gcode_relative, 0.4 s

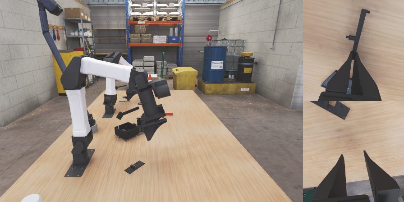R 356 -306 128, 29 2 -96, -3 100 1, 40. L 172 532 32, 5 -4 -100, -3 100 -4, 6. Camera 368 -1014 498, 0 96 -30, 100 -1 -1

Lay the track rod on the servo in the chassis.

T1 G91 G1 X16.1 Y78.5 Z8.6 A0.9 B-5.7 C17.1 S25.9
T2 G91 G1 X63.9 Y-27.3 Z29.5 A-3.1 B-6.8 C-2.4 S4.8
